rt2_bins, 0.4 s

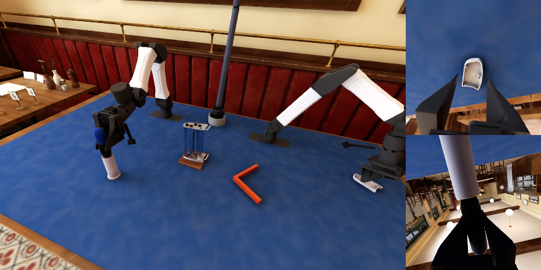R 558 -251 146, 98 10 -17, -10 100 0, 34. L 203 680 32, 17 20 -97, -77 64 0, 62. Camera 900 226 560, -77 -26 -58, -35 94 4

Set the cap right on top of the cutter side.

0 128 128 128 128 127 128 59 128 128 128 128 128 128 44
